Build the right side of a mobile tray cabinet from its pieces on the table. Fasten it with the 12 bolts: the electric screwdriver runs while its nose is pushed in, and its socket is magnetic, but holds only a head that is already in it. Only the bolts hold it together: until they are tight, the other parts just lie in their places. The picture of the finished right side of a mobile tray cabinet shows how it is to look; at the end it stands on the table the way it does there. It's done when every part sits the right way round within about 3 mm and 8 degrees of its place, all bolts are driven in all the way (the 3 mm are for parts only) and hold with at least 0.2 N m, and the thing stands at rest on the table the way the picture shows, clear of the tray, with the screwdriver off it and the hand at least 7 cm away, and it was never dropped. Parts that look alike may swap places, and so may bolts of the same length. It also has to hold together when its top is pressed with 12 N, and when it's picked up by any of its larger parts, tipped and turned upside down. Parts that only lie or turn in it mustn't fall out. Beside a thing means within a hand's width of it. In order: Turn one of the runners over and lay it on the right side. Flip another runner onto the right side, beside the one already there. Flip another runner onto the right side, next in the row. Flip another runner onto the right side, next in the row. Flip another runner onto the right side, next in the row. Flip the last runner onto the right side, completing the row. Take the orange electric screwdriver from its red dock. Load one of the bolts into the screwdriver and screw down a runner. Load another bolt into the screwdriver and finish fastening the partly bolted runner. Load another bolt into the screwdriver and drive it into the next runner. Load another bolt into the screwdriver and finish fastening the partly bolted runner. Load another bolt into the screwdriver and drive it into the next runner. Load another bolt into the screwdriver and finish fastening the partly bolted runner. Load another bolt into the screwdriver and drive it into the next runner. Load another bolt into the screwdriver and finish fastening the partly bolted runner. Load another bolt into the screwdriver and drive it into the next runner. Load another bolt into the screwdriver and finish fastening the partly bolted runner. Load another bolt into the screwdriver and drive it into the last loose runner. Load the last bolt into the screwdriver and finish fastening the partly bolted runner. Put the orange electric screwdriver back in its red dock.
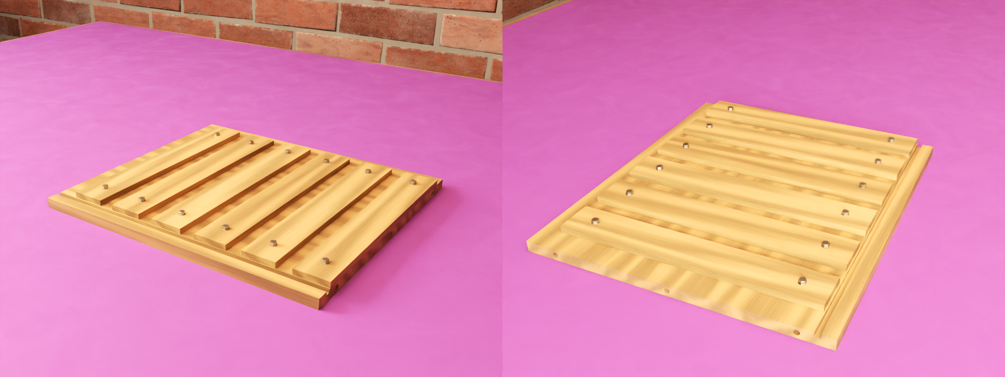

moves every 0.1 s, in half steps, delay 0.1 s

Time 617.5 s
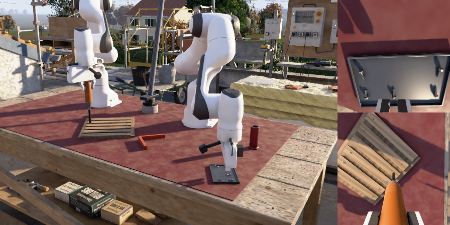C516 R398590659504600497431500427034e388484765 L552638537500600499507501600010e547512626

R497502502 L500508500
R495504503 L500512500500504500500
R496506505 L501516502
R496506505 L501518502500504500500
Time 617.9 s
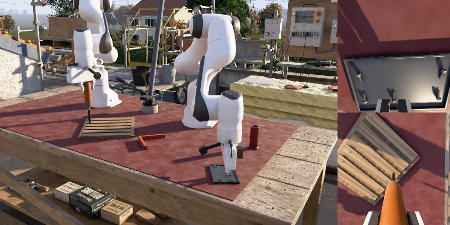C516 R397591660504600497431500427034e388484765 L552640537500600499509501600010e547513625

R495508503 L501518502
R497508502 L500514500
R498508501 L500508500
R498506501 L500506500
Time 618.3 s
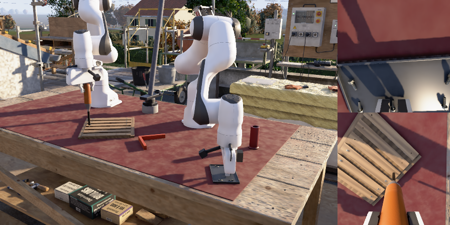C516 R397593660504600497431500427034e387484765 L553644537500600499510501599010e547515624

R498504501
R500502500
hold
hold
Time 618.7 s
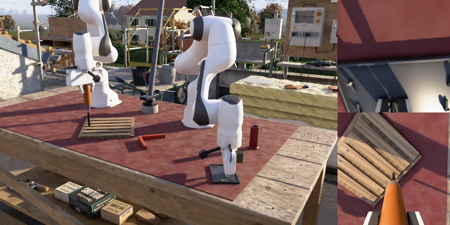C516 R396595660504600497431501427034e387484764 L553644537500600499510501599010e547515624

hold
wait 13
R500504500
R500508500
R500512500
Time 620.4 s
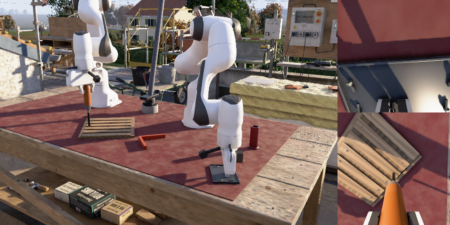C516 R397595660504600497431501427034e387484764 L553644537500600499510501599010e547515624

R500510500
R500512500
hold
R498508501
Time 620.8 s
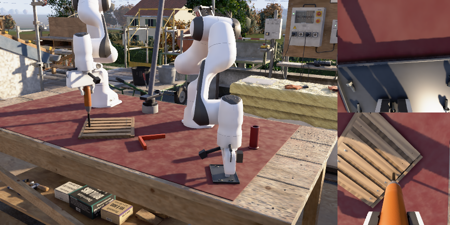C516 R397596660504600497431501427034e386485763 L553644537500600499510501599010e547515624

R499508503
R499510503
hold
hold
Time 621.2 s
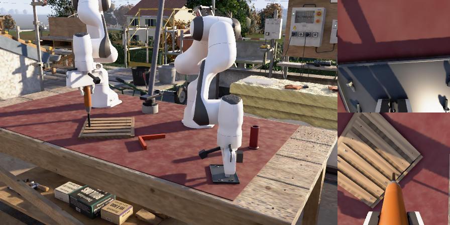C516 R397597660504600497431501427034e386485763 L553644537500600499510501599010e547515624

hold
R498510501
hold
hold
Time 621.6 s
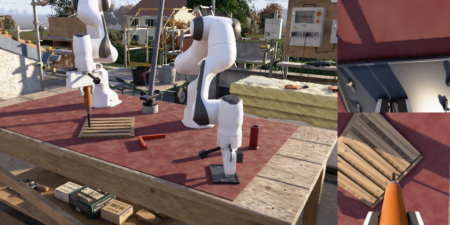C516 R397597660505600497431501427034e386485762 L553644537500600499510501599010e547515624

hold
R501510502
hold
hold
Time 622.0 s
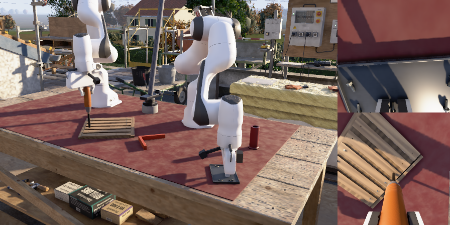C516 R397597660504600497431501427034e386485762 L553644537500600499510501599010e547515624

hold
R498510501
hold
hold
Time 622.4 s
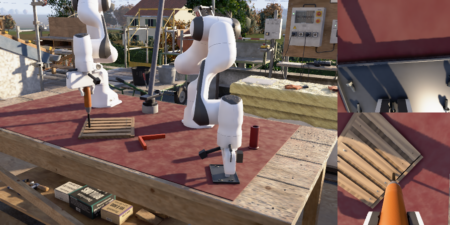C516 R397597660504600497431501427034e386485762 L553644537500600499510501599010e547515624

hold
hold
R499510503
hold
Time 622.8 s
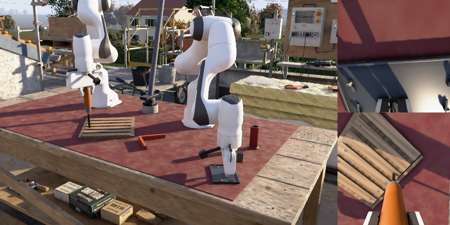C516 R397597660505600497431501427034e386485762 L553644537500600499510501599010e547515624

hold
hold
hold
hold
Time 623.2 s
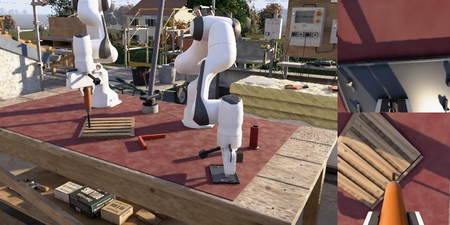C516 R397598660505600497431501427034e386485762 L553644537500600499510501599010e547515624

hold
R498510501
hold
hold
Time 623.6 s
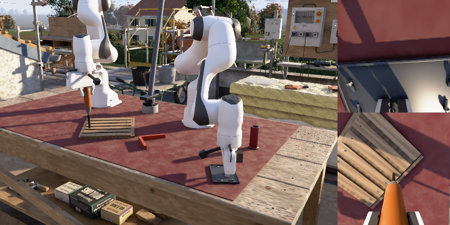C516 R397598660505600497431501427034e386485762 L553644537500600499510501599010e547515624

hold
hold
R501510502
hold
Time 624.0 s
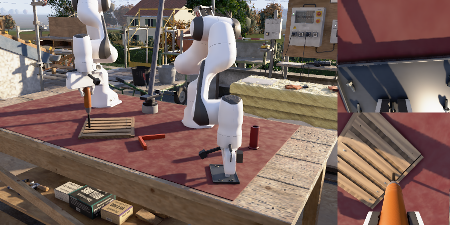C516 R396598660505600497431501427034e386485762 L553644537500600499510501599010e547515624

hold
hold
hold
hold
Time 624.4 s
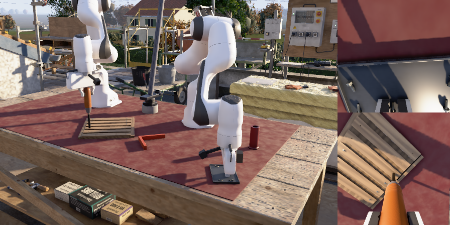C516 R397598660504600497432501427034e386485762 L553644537500600499510501599010e547515624

hold
hold
hold
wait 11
R498506501498498501500
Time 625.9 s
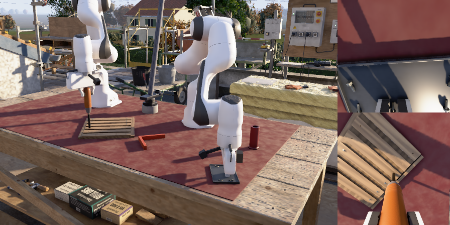C516 R397598660504600497431501427034e386485762 L553644537500600499510501599010e547515624

R498500501498492501500 L500502500
R498486501498488501500 L500502500500500500490
R498464501498486501500
R498454501498488501500
